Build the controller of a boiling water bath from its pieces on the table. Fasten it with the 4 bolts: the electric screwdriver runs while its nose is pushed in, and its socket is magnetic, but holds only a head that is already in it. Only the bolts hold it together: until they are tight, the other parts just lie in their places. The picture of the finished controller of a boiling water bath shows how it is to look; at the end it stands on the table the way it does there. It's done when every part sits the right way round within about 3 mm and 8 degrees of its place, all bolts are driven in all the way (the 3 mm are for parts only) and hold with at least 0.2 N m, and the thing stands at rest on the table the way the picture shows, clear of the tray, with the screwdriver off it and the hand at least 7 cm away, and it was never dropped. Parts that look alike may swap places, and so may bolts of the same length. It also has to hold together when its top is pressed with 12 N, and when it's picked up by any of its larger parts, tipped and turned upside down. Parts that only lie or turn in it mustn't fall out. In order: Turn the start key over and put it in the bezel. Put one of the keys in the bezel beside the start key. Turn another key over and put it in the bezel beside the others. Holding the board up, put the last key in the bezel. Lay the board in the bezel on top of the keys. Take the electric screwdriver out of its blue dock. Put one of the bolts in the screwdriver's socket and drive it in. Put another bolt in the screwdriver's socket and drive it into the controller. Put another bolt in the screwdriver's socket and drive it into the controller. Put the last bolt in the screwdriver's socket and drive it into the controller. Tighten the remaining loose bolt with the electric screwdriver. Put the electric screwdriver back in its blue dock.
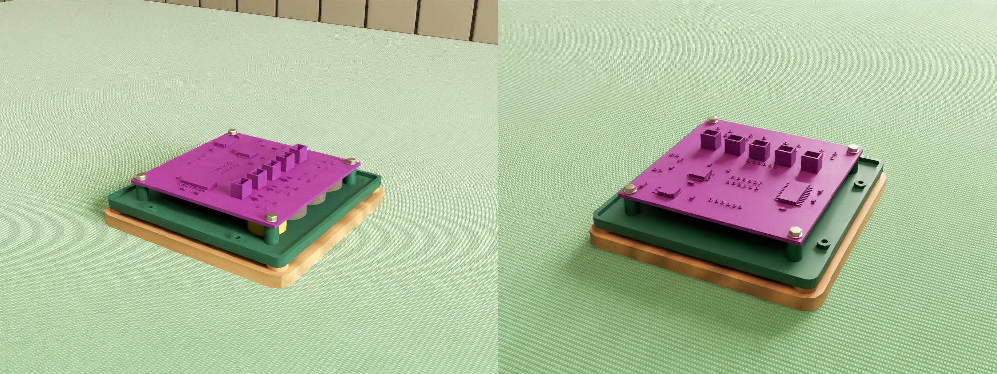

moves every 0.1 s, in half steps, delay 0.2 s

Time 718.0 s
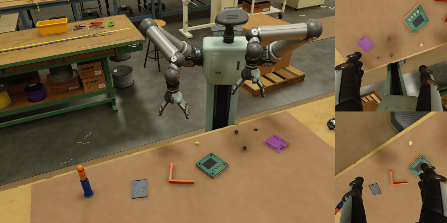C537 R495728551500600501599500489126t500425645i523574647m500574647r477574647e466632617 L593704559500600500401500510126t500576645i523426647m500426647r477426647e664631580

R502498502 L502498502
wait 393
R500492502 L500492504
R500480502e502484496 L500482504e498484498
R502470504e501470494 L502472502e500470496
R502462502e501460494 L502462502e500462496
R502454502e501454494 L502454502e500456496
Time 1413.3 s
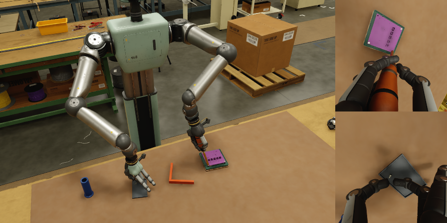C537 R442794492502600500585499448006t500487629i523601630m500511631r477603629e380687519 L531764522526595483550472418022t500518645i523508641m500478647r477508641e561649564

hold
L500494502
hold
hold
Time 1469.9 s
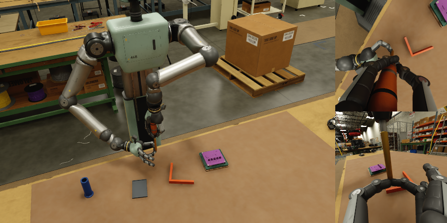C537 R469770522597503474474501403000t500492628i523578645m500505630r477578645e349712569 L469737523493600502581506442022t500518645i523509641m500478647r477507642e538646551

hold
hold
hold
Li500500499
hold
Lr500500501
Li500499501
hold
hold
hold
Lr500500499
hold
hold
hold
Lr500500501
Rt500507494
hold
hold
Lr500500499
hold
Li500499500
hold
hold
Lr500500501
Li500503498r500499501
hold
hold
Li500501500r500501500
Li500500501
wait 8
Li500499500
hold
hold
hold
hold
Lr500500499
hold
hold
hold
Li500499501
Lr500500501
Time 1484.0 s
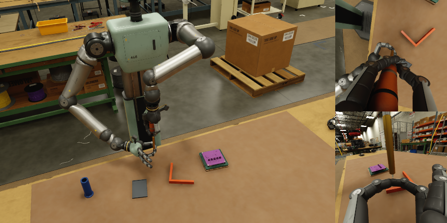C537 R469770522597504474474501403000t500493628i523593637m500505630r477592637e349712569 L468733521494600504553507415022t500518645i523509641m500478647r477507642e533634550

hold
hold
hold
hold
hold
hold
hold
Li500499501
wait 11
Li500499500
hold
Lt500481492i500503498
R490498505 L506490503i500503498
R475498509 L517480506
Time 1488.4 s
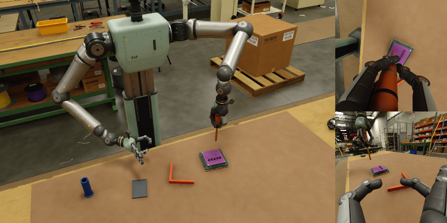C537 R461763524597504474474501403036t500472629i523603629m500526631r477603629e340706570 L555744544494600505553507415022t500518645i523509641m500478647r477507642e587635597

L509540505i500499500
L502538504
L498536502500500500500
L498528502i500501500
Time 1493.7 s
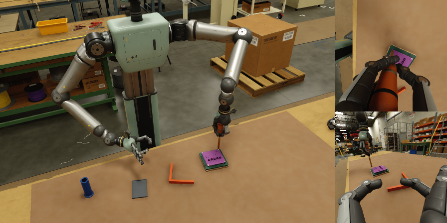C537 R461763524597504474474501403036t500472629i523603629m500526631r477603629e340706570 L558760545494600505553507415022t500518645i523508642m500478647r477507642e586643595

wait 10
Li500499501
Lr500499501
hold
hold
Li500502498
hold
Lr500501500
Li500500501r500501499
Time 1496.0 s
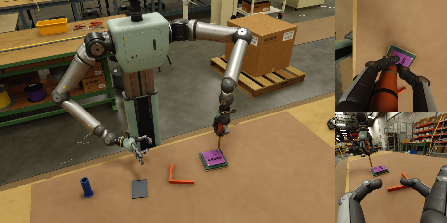C537 R461763524597504474474501403036t500472629i523603629m500526631r477603629e340706570 L558760545494600505553507415022t500518645i523508642m500478647r477507642e586643596

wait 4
Li500499501
hold
hold
L500498504r500499501
hold
L500500504
Li500502498
L498500500
L498500500r500501499
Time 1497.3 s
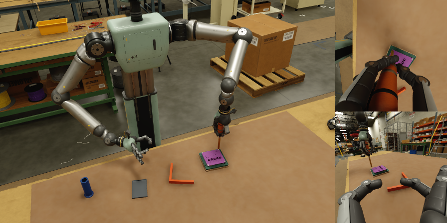C537 R461763524597504474474501403036t500472629i523603629m500526631r477603629e340706570 L558760545494600505553507415022t500518645i523508643m500478647r477506642e587643596

hold
L500500504
L500502504r500499500
L500498502
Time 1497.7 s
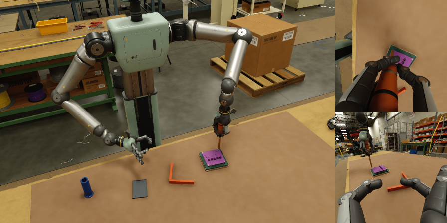C537 R461763524597504474474501403036t500472629i523603629m500526631r477603629e340706570 L558760545494600505553507415022t500518645i523509641m500478647r477507642e586643595

hold
Lr500501500
hold
hold
hold
Lr500499500
hold
Li500499501
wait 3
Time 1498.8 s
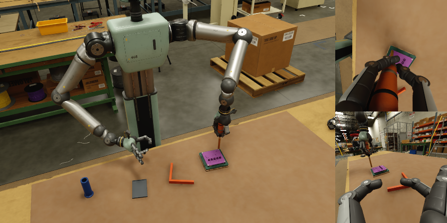C537 R461763524597504474474501403036t500472629i523603629m500526631r477603629e340706570 L559760545494600505553507415022t500518645i523509641m500478647r477506642e586643596

Li500500499
hold
hold
Li500500501
Li500501500
hold
hold
hold
hold
hold
hold
hold
Li500499500
hold
hold
Li500501500
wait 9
L498496502
L498494502
hold
Li500499500
Lr500500501
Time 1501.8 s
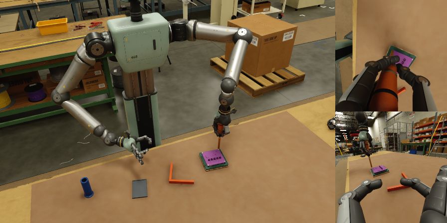C537 R461763524597504474474501403036t500472629i523603629m500526631r477603629e340706570 L559760545494600505553507415022t500518645i523509641m500478647r477506642e587643596

hold
hold
Li500501499
hold
Li500501500
hold
hold
Lr500500499
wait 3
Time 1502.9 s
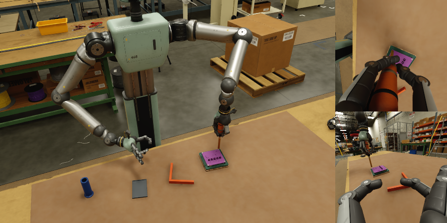C537 R461763524597504474474501403036t500472629i523603629m500526631r477603629e340706570 L559760545494600505553507415022t500518645i523509641m500478647r477506642e587643596

Lr500500501
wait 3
Lr500500499
hold
hold
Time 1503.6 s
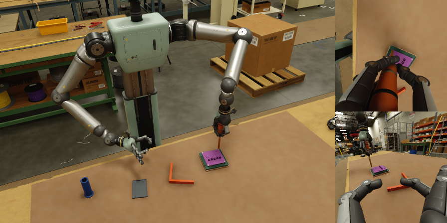C537 R461763524597504474474501403036t500472629i523603629m500526631r477603629e340706570 L559760545494600505553507415022t500518645i523509641m500478647r477506643e587643596

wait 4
Li500499500
hold
Lr500500501
hold
Li500501500
hold
hold
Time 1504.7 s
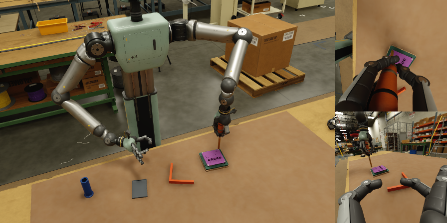C537 R461763524597504474474501403036t500472629i523603629m500526631r477603629e340706570 L559760545494600505553507415022t500518645i523508641m500478647r477506642e587643596

Lr500500499
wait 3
Lr500500501
hold
hold
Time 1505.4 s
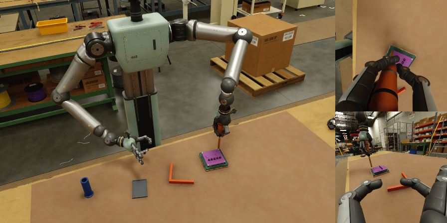C537 R461763524597504474474501403036t500472629i523603629m500526631r477603629e340706570 L559760545494600505553507415022t500518645i523509641m500478647r477506642e587643596

hold
Lr500500499
L498498500
hold
L498500502i500499500
hold
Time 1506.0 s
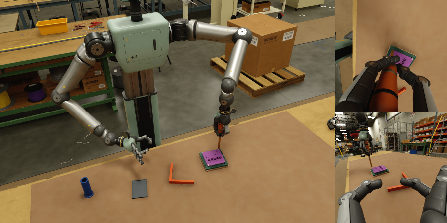C537 R461763524597504474474501403036t500472629i523603629m500526631r477603629e340706570 L559760545494600505553507415022t500518645i523509641m500478647r477506642e586643596

L500500502
L500500502
L498500502r500500501
hold
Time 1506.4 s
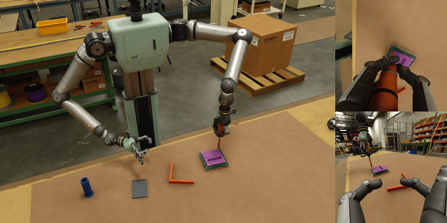C537 R461763524597504474474501403036t500472629i523603629m500526631r477603629e340706570 L559760545494600505553507415022t500518645i523508641m500478647r477506642e586643596

Li500500501
L500498500t500482493i500502500
L500500502i500502499
hold
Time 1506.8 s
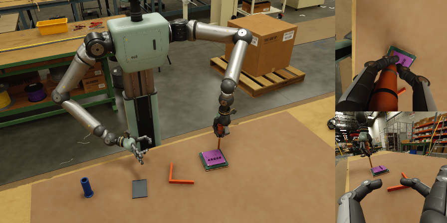C537 R461763524597504474474501403036t500472629i523603629m500526631r477603629e340706570 L558761545494600505553507415022t500518645i523508642m500478647r477506642e586644595

L500498502t500481492i500500499r500500499
L500498502i500499500
L498500502i500499501
L498500502
hold
L500496502r500500501
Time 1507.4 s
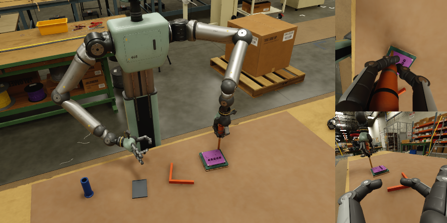C537 R461763524597504474474501403036t500472629i523603629m500526631r477603629e340706570 L559761545494600505553507415022t500518645i523508641m500479647r477506641e586644595

hold
hold
L498498502
Lr500500499
hold
hold
Li500499500
hold
Lr500500501
hold
Li500502499
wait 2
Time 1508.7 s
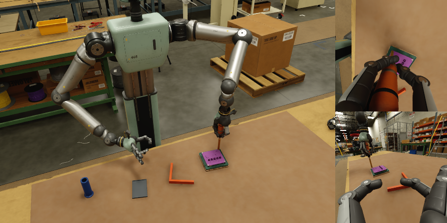C537 R461763524597504474474501403036t500472629i523603629m500526631r477603629e340706570 L559761545494600505553507415022t500518645i523508641m500479647r477506642e586644595

Lr500500499
hold
Li500500501
hold
Lr500500501
Li500500499
hold
hold
Lr500500499
Li500499501
hold
hold
Lr500500501
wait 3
Lr500500499
hold
Li500502499
hold
Lr500500501
hold
Li500500499
hold
Li500499500r500500499
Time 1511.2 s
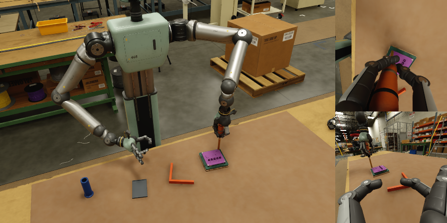C537 R461763524597504474474501403036t500472629i523603629m500526631r477603629e340706570 L559761545494600505553507415022t500518645i523509641m500479647r477506642e586644595

Li500499501
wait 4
Lr500501500
hold
Li500499501
hold
Li500502498m500530487
Li500503498
hold
Li500501500r500501499
hold
Li500500501
Lr500499500
hold
Li500500499r500499501
hold
hold
hold
Li500499501
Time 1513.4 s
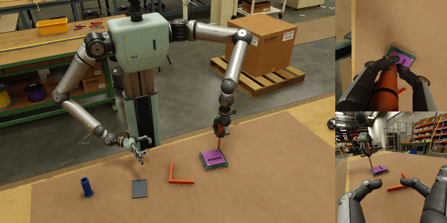C537 R461763524597504474474501403036t500472629i523603629m500526631r477603629e340706570 L559761545494600505553507415022t500518645i523508642m500479647r477507642e586644595

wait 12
Li500499501
Lr500499501
hold
Li500503498
hold
hold
Lt500480492i500500499r500501500
Li500499500r500501499
Li500499501
Li500499501
Lr500499501
hold
Lr500499500
Lr500500499
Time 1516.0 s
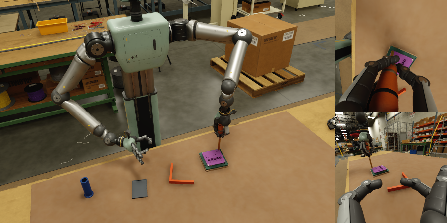C537 R461763524597504474474501403036t500472629i523603629m500526631r477603629e340706570 L559761545494600505553507415021t500518645i523508642m500479647r477506642e586644595

hold
Li500499501
Lr500500501
Lr500499501
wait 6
Li500499500
hold
Li500503498
hold
hold
Li500501500
Lt500480491i500499500
hold
hold
hold
Li500500501
hold
hold
hold
hold
hold
Li500499500
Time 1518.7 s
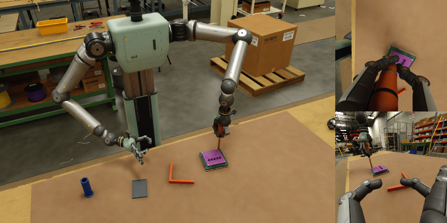C537 R461763524597504474474501403036t500472629i523603629m500526631r477603629e340706570 L559761545494600505553507415021t500518645i523508642m500478647r477506642e586644595

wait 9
Li500499501
hold
hold
Li500503498
Lt500481492
hold
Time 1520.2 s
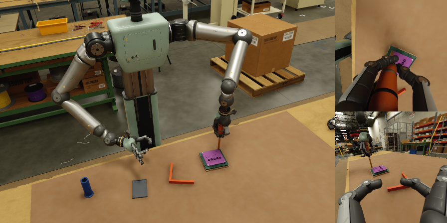C537 R461763524597504474474501403036t500472629i523603629m500526631r477603629e340706570 L559761545494600505553507415021t500518645i523507643m500478647r477506642e586644595

Li500501499
Lt500480491i500499500
hold
Li500499501
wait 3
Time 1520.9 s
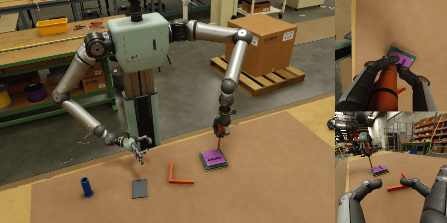C537 R461763524597504474474501403036t500472629i523603629m500526631r477603629e340706570 L559761545494600505553507415021t500518645i523508642m500478647r477506642e586644595

hold
hold
hold
Li500499500
hold
Li500499501
hold
Li500503498
hold
hold
Li500500501
Li500499501
hold
hold
hold
hold
hold
hold
Li500499501
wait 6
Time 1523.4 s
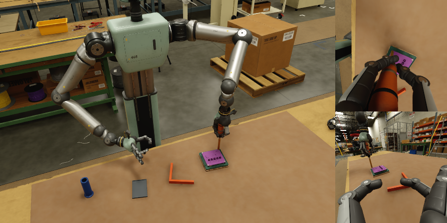C537 R461763524597504474474501403036t500472629i523603629m500526631r477603629e340706570 L559761545494600505553507415021t500518645i523507643m500478647r477506642e586644595

hold
hold
Li500499500
hold
hold
Li500503498
hold
hold
Li500501499
Li500499500
Li500499501
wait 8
Li500499500
hold
hold
Li500499501
hold
Li500503499
Li500503498
hold
Li500500499
Li500499500
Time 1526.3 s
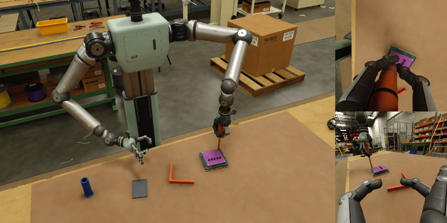C537 R461763524597504474474501403036t500472629i523603629m500526631r477603629e340706570 L559761545494600505553507415021t500518645i523509641m500478647r477506642e586644595

Li500499501
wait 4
L498500502
L498508500i500499500
L498514500
L500516502
L500516504i500502499e500520500
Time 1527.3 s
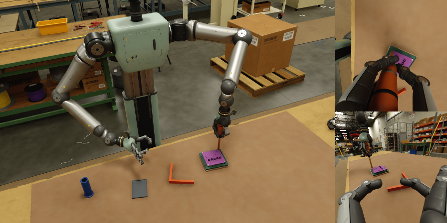C537 R461763524597504474474501403036t500472629i523603629m500526631r477603629e340706570 L559762545494600505553507415021t500517645i523508642m500478647r477506642e586644595

Re502500500 Lt500481492
Lt500478489m500523494r500502499e500520502
L500514504
hold
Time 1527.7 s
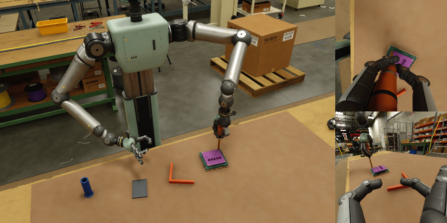C537 R461763524597503474474501403036t500472629i523603629m500526631r477603629e340706570 L558763544495600505553507415021t500517645i523508641m500478647r477505642e586646595

Lm500526492
hold
hold
hold
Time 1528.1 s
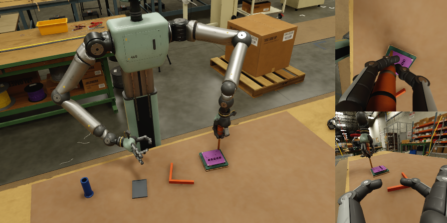C537 R461763524597504474474501403036t500472629i523603629m500526631r477603629e340706570 L558763544494600504553507415021t500515644i523509641m500476648r477506642e586647596

L501512508
Lm500527492
hold
hold
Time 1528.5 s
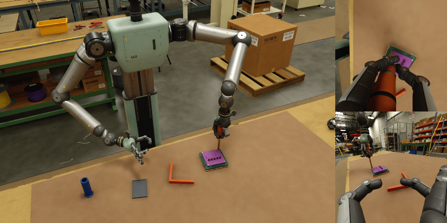C537 R461763524597504474474501403036t500472629i523603629m500526631r477603629e340706571 L558763544495600504553506415021t500515644i523509641m500476648r477506642e586648596

Lt500480491
Lm500527491
L499512506
hold
